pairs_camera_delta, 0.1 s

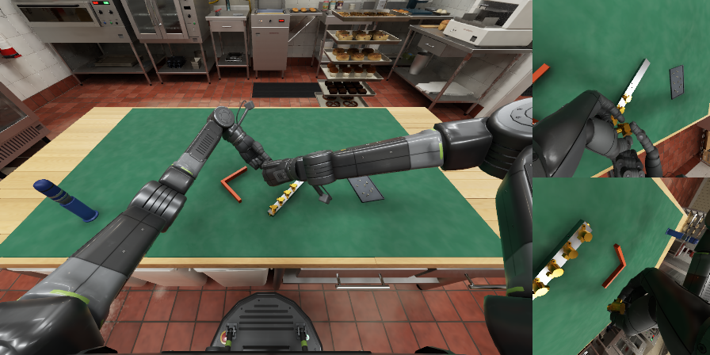R 29 -31 610, -6 -36 93, -86 49 14, 11, tips 16 29 124, 15 64 125, 6 45 63, -10 43 56, -21 42 51. L 24 -44 615, 73 65 -22, -14 -17 -97, 14, tips 15 -26 125, 15 -67 125, 6 -43 74, -10 -40 66, -22 -39 59. Base. Head 0 46. Camera 592, 0 -65 -76

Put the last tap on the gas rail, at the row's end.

R: position x=+0 y=+0 z=+0 grip=-11 thumb thumb_x=+0 thumb_y=+8 thumb_z=-2 index index_x=+1 index_y=-7 index_z=-2 middle middle_x=+0 middle_y=+0 middle_z=+0 ring ring_x=+0 ring_y=+0 ring_z=+0 little little_x=+0 little_y=+0 little_z=+0 | L: position x=-12 y=-12 z=+4 grip=-1 thumb thumb_x=+0 thumb_y=+0 thumb_z=+0 index index_x=+0 index_y=+1 index_z=+0 middle middle_x=+0 middle_y=+0 middle_z=+0 ring ring_x=+0 ring_y=+0 ring_z=+0 little little_x=+0 little_y=+0 little_z=+0
